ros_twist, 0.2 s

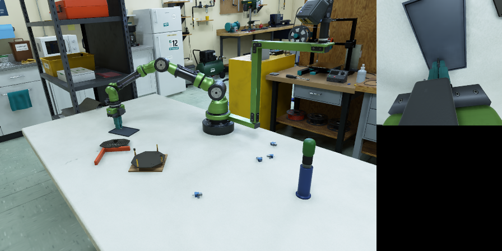R 383 -417 16, -1 -1 -100, 95 31 -1, 6. Camera 946 965 590, -56 -73 -38, -77 63 -6

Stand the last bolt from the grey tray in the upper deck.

twist: {linear: {x: 0.000, y: 0.000, z: 0.065}, angular: {x: 0.00, y: 0.00, z: 0.00}}
gripper: {position: 0.004}
